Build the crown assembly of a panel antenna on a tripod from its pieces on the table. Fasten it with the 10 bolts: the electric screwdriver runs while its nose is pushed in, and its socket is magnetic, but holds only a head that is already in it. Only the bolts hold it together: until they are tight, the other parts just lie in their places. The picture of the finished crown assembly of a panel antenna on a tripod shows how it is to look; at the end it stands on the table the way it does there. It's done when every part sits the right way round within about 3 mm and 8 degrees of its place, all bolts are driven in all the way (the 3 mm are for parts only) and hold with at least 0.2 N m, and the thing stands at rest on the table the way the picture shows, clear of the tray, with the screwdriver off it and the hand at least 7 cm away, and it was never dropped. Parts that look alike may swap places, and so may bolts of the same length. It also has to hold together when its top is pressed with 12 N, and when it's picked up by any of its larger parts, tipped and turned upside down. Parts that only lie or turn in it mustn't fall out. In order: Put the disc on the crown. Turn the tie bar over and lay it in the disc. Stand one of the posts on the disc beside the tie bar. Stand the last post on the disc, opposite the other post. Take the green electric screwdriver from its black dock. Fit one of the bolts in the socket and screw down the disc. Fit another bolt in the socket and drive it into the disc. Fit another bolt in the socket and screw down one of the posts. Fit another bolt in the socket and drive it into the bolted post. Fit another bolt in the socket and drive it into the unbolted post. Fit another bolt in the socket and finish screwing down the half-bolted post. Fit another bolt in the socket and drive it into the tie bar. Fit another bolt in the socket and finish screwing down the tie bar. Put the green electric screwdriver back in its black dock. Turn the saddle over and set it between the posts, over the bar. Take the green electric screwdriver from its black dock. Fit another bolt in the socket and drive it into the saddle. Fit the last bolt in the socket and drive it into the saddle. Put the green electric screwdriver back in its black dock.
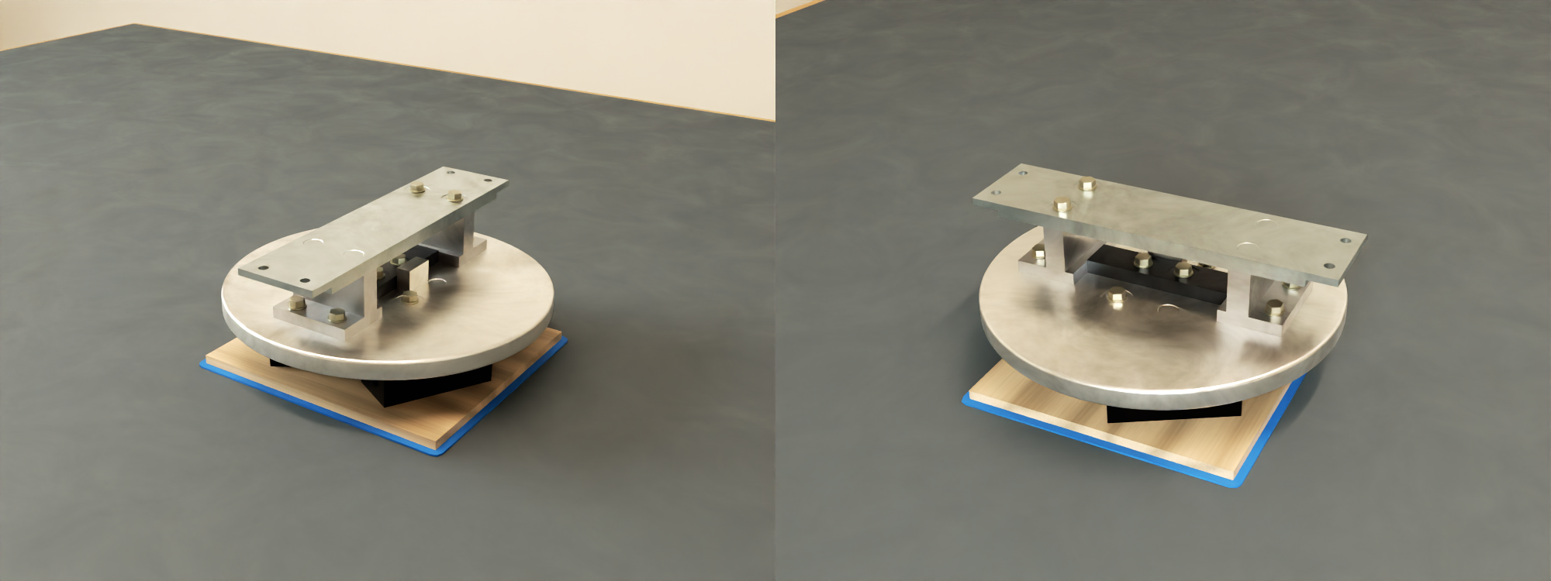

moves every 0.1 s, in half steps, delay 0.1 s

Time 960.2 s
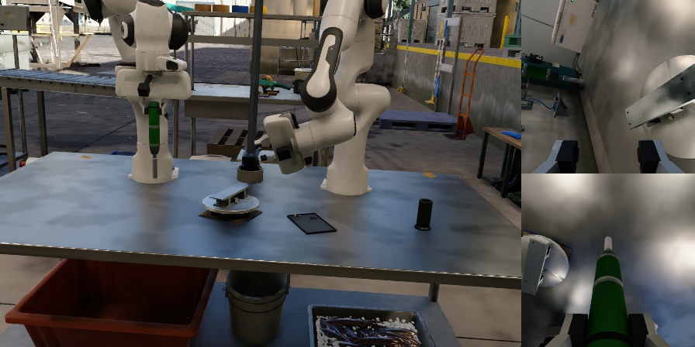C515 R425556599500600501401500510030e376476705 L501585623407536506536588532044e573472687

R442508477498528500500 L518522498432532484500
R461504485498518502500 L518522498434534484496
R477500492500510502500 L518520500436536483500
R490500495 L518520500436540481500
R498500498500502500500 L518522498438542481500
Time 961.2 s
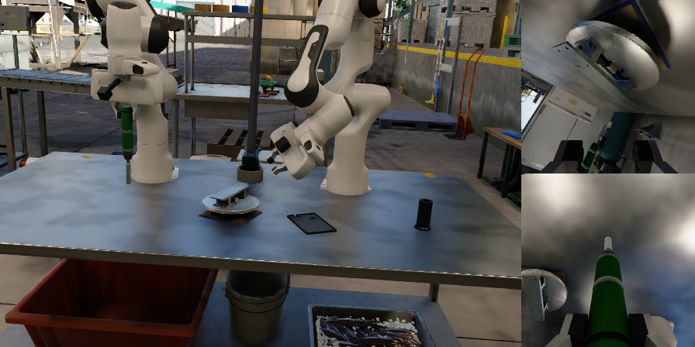C515 R411559593500600501406500533030e379475704 L511597623427568505528536411037e571472691

L518524498450554480500
L518524500452556480500
L516522501454558482500
L518520500456560482496
L518520500458562482500
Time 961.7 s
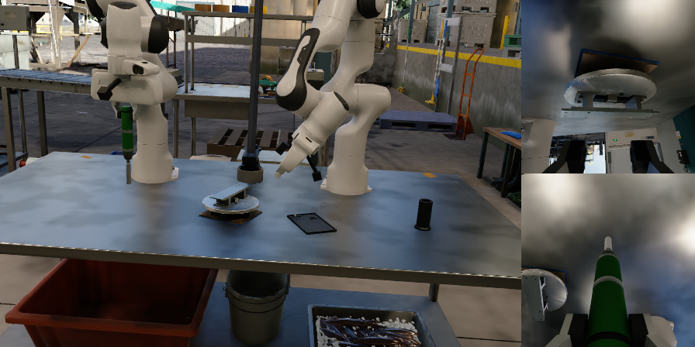C515 R411559593500600501406500533030e379475704 L516603623442581503480489403033e570472688

L518520500460562481500
L520522500462564479500
L520522500464564479496
L520522500468566481500
L518522498470568480500
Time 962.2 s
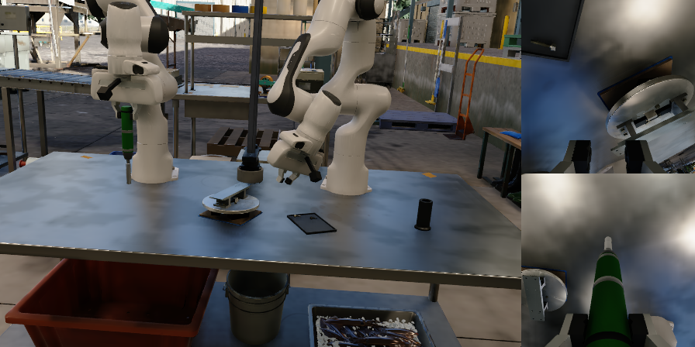C515 R411559593500600501406500533030e379475704 L521608623459591501426467441025e570473685

L520522498474568480500
L518522500476568480496
L520522500478570480500
L518522500480572480500
L518522500484572479500
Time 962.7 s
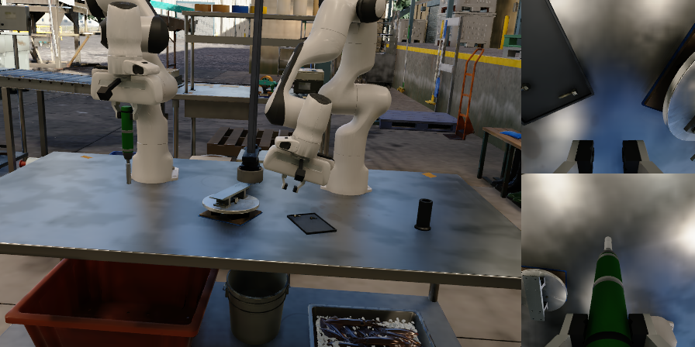C515 R411559593500600501406500533030e379475704 L526614622477597500403477506021e570475679

L518524502486572479496
L520528500488568481500
L516534501492562483500
L512534499497544486500
L506530499499522494500
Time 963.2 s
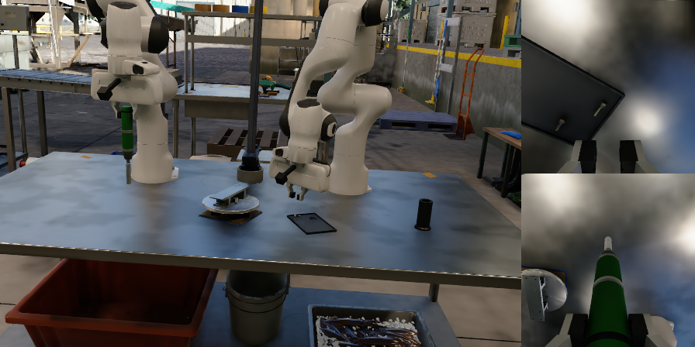C515 R411558593500600501406500533030e378475704 L531621623495600498425498566017e570477672

L502522500
L500512500
hold
hold
hold
